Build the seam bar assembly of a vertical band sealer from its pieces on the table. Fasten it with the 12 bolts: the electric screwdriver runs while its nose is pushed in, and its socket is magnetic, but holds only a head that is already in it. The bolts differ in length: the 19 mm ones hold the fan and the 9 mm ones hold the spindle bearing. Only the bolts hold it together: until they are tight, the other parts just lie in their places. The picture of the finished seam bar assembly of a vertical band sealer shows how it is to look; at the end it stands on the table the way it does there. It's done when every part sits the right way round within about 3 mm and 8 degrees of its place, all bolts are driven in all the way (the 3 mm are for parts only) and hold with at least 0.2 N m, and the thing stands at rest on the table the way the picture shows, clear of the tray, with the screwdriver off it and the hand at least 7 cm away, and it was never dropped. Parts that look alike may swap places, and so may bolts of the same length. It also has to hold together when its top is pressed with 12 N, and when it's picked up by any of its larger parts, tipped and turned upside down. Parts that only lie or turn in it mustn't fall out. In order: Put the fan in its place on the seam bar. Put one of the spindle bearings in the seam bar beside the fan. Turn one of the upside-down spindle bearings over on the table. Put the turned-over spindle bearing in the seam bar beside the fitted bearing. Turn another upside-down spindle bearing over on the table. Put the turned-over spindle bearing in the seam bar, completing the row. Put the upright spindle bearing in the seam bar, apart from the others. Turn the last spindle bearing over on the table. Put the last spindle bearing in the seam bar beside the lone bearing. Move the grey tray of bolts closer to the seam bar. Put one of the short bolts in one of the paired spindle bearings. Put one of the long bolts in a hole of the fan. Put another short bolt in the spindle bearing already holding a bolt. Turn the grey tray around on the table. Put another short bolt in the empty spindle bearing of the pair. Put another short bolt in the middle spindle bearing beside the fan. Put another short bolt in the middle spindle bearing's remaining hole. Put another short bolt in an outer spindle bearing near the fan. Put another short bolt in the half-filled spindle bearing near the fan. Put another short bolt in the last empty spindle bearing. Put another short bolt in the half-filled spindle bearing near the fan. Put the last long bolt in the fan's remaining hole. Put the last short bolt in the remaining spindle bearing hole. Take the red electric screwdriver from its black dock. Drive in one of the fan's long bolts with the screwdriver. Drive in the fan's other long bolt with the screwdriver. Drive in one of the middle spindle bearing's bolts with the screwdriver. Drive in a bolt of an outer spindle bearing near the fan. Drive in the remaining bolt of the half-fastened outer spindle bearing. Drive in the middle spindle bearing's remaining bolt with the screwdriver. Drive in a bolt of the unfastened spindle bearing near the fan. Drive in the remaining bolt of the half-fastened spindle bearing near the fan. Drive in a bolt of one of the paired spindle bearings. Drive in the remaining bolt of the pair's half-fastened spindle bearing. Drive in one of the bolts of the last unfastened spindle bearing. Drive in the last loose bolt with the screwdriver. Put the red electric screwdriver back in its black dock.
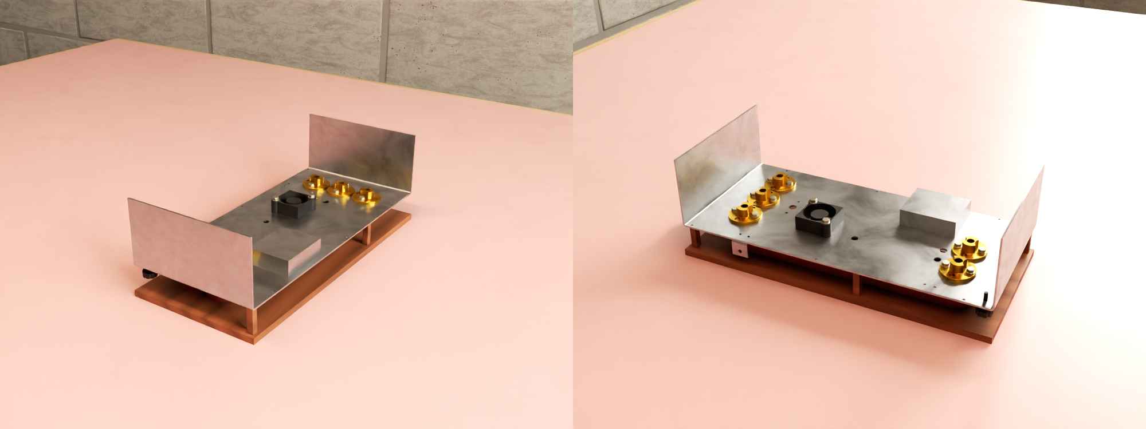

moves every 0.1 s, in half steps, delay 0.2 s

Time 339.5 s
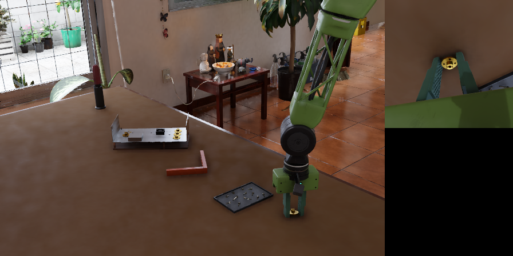C523 R562684517498600503401499484028e602514511

hold
R500500500500500500515
R501500502500500500508
hold
hold
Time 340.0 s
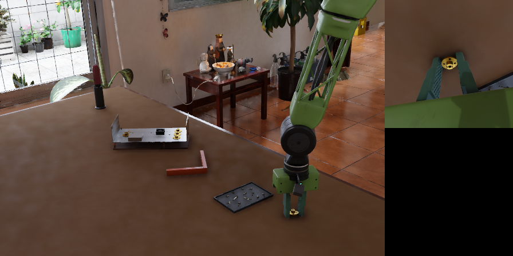C523 R562684517498600503401499484036e602514510

hold
R500502500
R500498500
R501494502
R501488502
R501478502500504500500
R500472500500508500500
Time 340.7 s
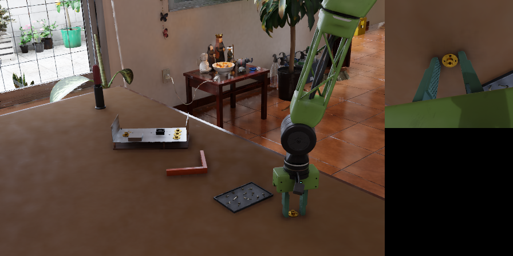C523 R563683517498600503401499484036e603514510

R501468502500514500500
R501470502499518498488
R501474504500520500500
R499486503500520500500
R499502503500518500500
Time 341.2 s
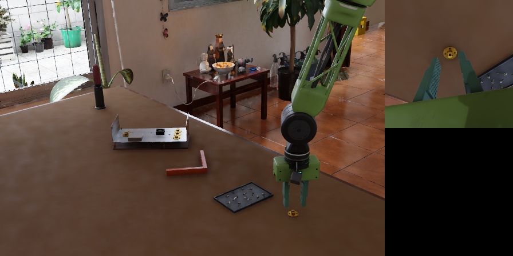C523 R563675517499600503400499497023e608507510

R499514503500514500500
R499518503500508500500
R498516501
R500510500
R500506500
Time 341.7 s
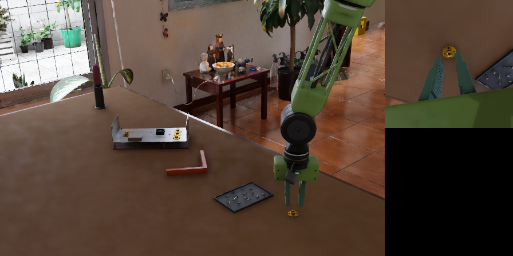C523 R562677518499600503400499508024e606509511

hold
hold
hold
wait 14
R500502500500500500503
R500506500500500500503
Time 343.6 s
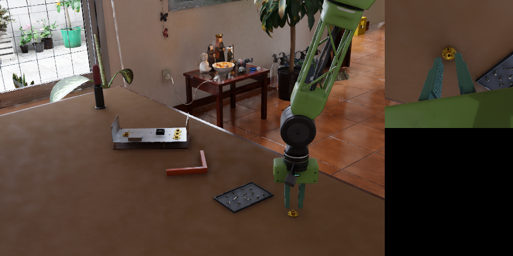C523 R562678518499600503400499508024e606510511

R499510498500500500503
R497516499500498500495
R497518499
R500520500
R502516499
